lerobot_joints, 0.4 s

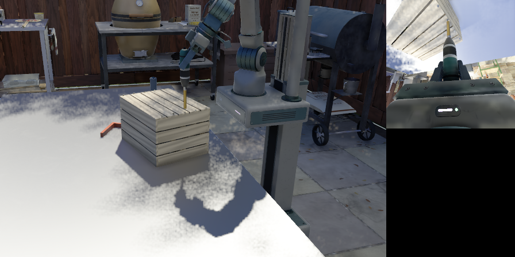R joints -37 11 13 107 -43 54 87, 470 291 369, 55 -14 -83, 25 97 0, 34. Torso joints 525. Base. Camera 855 1555 662, -30 -88 -37, -95 31 2
{"j1.pos": -36.7, "j2.pos": 10.5, "j3.pos": 12.9, "j4.pos": 107.4, "j5.pos": -42.8, "j6.pos": 53.6, "j7.pos": 86.7, "grip.pos": 31, "t1.pos": 525.0, "forward.pos": 0.0, "left.pos": 0.0, "turn_left.pos": 0.0}

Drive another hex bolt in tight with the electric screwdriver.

{"j1.pos": -36.6, "j2.pos": 10.2, "j3.pos": 13.0, "j4.pos": 106.6, "j5.pos": -42.3, "j6.pos": 54.4, "j7.pos": 85.8, "grip.pos": 0, "t1.pos": 525.1, "forward.pos": 0.0, "left.pos": 0.0, "turn_left.pos": 0.0}
